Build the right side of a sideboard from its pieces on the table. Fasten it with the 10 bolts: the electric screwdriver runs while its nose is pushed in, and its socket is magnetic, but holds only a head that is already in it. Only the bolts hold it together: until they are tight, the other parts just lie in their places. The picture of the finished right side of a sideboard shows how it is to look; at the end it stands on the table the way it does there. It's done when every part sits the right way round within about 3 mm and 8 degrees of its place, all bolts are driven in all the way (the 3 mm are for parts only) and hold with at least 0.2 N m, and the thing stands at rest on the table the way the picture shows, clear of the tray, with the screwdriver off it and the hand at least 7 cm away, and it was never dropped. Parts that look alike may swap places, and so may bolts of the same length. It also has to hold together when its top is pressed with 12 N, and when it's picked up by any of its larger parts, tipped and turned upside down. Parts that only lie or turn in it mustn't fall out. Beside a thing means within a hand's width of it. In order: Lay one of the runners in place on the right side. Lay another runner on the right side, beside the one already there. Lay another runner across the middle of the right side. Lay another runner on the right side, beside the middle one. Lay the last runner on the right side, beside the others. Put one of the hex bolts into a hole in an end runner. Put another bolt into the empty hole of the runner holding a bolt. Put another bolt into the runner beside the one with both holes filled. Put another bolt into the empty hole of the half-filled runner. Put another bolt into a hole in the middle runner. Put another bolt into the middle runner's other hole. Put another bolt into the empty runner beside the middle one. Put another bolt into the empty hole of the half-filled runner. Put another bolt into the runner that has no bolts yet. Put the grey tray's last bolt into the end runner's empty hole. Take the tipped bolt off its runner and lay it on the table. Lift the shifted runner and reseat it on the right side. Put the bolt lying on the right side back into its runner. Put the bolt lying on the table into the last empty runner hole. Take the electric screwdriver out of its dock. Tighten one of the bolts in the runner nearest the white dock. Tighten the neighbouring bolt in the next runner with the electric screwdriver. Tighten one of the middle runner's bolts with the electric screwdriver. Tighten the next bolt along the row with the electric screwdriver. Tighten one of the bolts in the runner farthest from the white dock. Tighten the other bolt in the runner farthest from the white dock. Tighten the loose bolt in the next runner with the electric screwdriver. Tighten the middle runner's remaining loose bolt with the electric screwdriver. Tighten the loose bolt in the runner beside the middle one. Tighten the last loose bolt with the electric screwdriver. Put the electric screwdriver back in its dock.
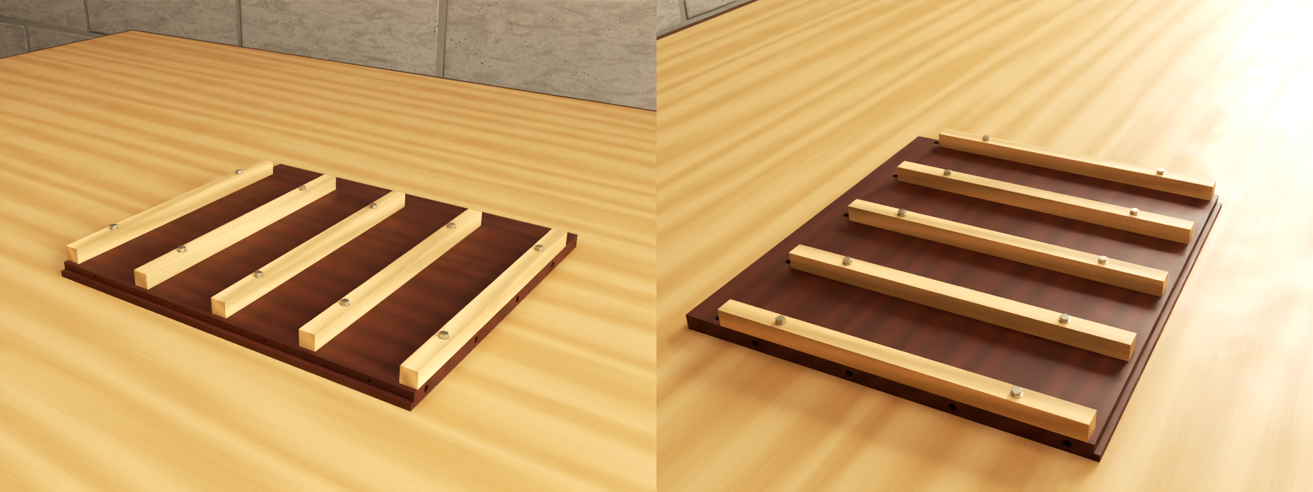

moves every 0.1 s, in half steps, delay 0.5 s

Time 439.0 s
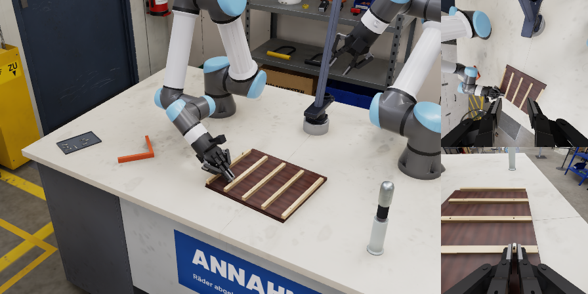C532 R503746592561562451438500422006 L590663623452587515583550474042

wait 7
R500500500500500500506
hold
hold
hold
hold
R496490505
R489480509
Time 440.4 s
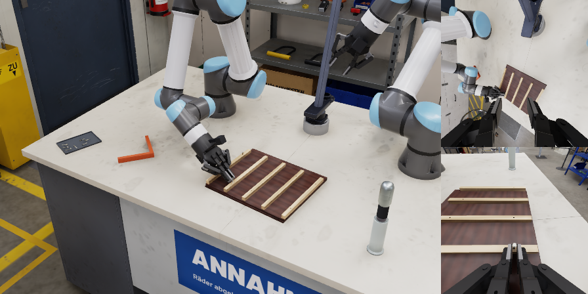C532 R503747592561562451438500422013 L590663623452587515583550474042

R472468519504506500500
R452462529510512501500
R434470534517518501500
R422482537522522501500
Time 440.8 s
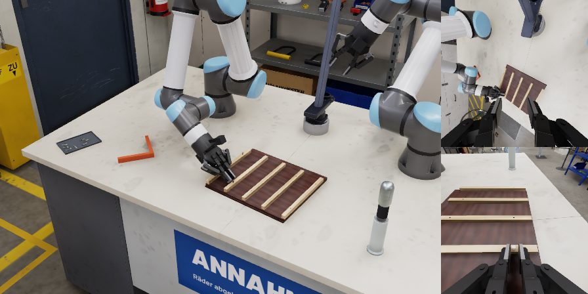C532 R502746592561562451438500422013 L590663623452587515583550474042

R415488541524526502500
R412490543527528503500
R411492546527528503500
R410492549527528503500
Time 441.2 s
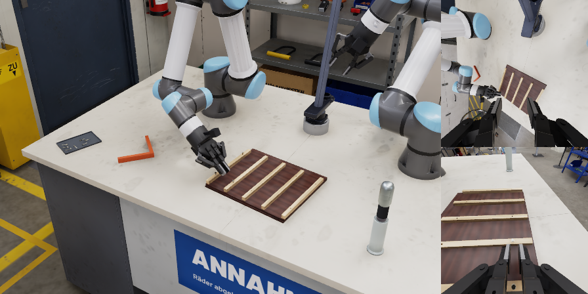C532 R495740597558565450433503426013 L590663623452587515583550474042

R410494549527528502500
R412496548527528502500
R410498549527528503500
R408498548527528502500
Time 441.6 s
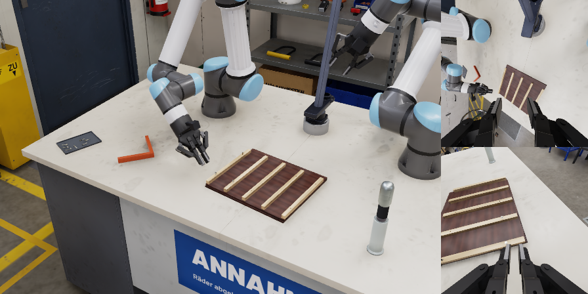C532 R476737606548573452420515442013 L590663623452587515583550474042

R407502546527528502500
R410504544527528502500
R409504547527528502500
R408502548527530502500
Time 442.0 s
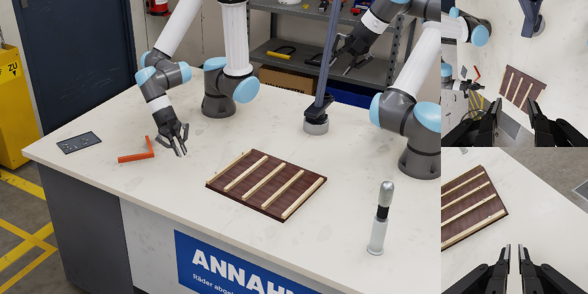C532 R457736617538582458410523464013 L590663623452587515583550474042

R409504547527528502500
R408506545527528502500
R410506544527528502500
R409506547527528502500
